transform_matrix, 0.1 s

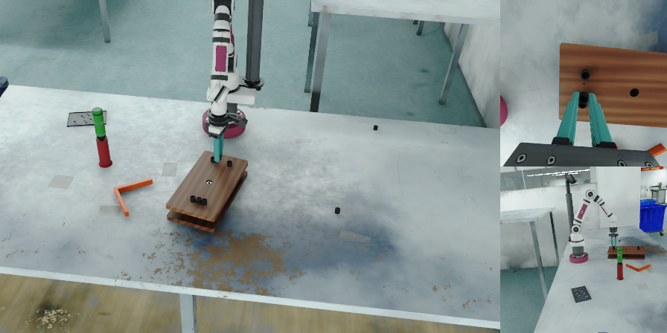R 319 27 96, 0 0 -100, 97 -23 0, 16. Camera 1758 244 1191, -79 -6 -62, -11 99 4
matrix: 0.232 0.973 0.004 0.319 0.973 -0.232 0.000 0.027 0.001 0.003 -1.000 0.096; gripper: 0.016

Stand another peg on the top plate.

matrix: 0.232 0.973 0.006 0.319 0.973 -0.232 0.000 0.027 0.001 0.006 -1.000 0.085; gripper: 0.010
